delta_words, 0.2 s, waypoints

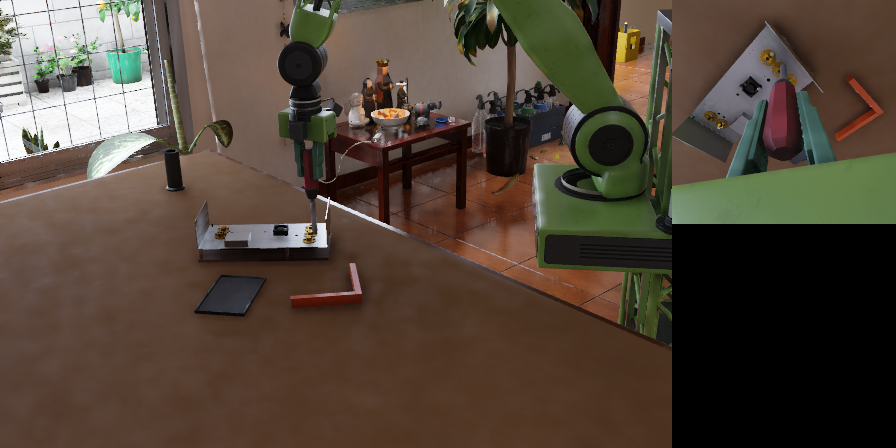R -76 564 1574, 1 100 -1, 86 -1 -51, 28. Base. Camera 725, -2 39 92, 100 4 0

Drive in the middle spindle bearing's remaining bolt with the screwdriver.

R up 12 tipaway 0 close 28 B500500500
